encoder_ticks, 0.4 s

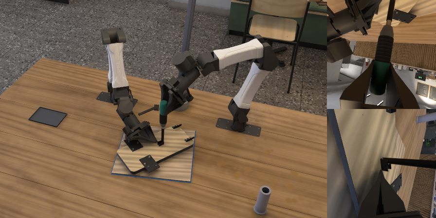R joints 33 2 149 -23 66 73, 303 -15 40, 39 73 -57, 27 50 82, 0. L joints 56 -19 118 24 107 12, 298 23 208, 69 -50 -52, 58 81 -2, 30. Camera 1355 363 1150, -73 -24 -64, -32 95 1
2425,2072,3747,1783,2804,2876,0,2681,1833,3390,2322,3261,2181,30

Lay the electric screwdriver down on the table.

2425,2072,3747,1783,2804,2876,0,2724,1694,3554,2193,3315,2172,20
